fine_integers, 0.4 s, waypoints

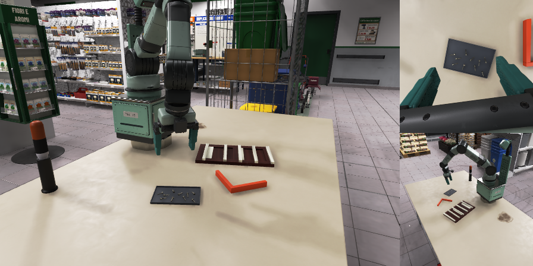R 337 -354 164, -18 18 -97, 70 72 0, 94. Camera 700 -980 450, -39 86 -32, 91 41 0
33715,-35440,16435,-10886,-26847,-1481,9400

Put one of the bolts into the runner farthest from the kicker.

33600,-35682,11871,-10432,-25410,-2269,2970
